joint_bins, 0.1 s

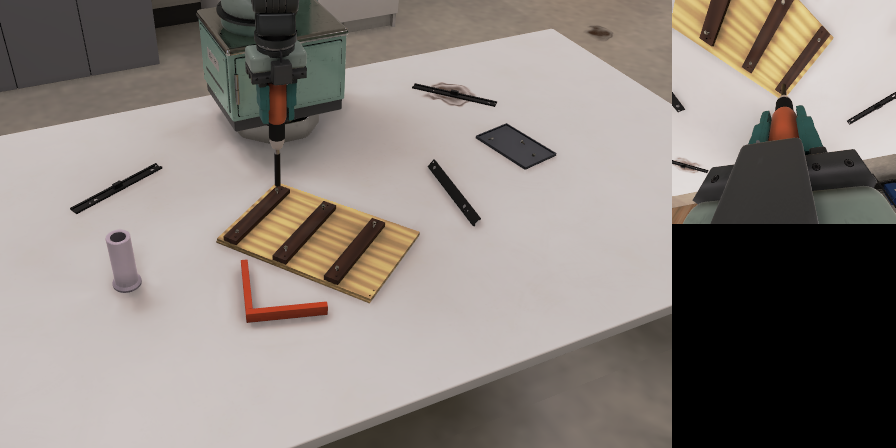R joints 8 19 -6 140 4 21 -11, 293 -104 203, -1 -1 -100, -11 -99 1, 35. Camera 1382 -508 884, -70 34 -63, 42 91 2

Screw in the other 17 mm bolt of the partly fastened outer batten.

128 129 128 129 128 126 127 0
